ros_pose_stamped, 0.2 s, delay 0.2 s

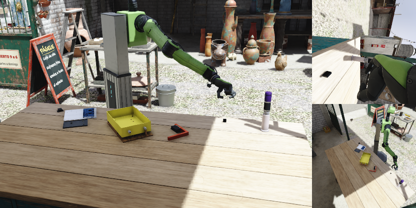R 223 -806 908, -53 -66 -53, 76 -65 4, 17, tips 17 24 107, 17 70 107, 6 43 74, -10 40 66. Base. Camera -1063 -2117 1590, 48 80 -37, 85 -53 -3
pose: {position: {x: 0.2230, y: -0.8065, z: 0.9084}, orientation: {x: 0.800, y: 0.356, z: -0.431, w: 0.219}}
gripper: {position: 0.0174}
thumb: {thumb_x: 0.0167, thumb_y: 0.0239, thumb_z: 0.1066}
index: {index_x: 0.0169, index_y: 0.0696, index_z: 0.1074}
middle: {middle_x: 0.0063, middle_y: 0.0431, middle_z: 0.0740}
ring: {ring_x: -0.0100, ring_y: 0.0402, ring_z: 0.0659}
base: {forward: 0.0000, left: 0.0000, turn_left: 0.000}

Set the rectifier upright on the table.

pose: {position: {x: 0.2231, y: -0.8059, z: 0.8567}, orientation: {x: 0.802, y: 0.357, z: -0.429, w: 0.213}}
gripper: {position: 0.0177}
thumb: {thumb_x: 0.0172, thumb_y: 0.0237, thumb_z: 0.1063}
index: {index_x: 0.0165, index_y: 0.0696, index_z: 0.1074}
middle: {middle_x: 0.0063, middle_y: 0.0431, middle_z: 0.0741}
ring: {ring_x: -0.0100, ring_y: 0.0402, ring_z: 0.0660}
base: {forward: 0.0000, left: 0.0000, turn_left: 0.001}
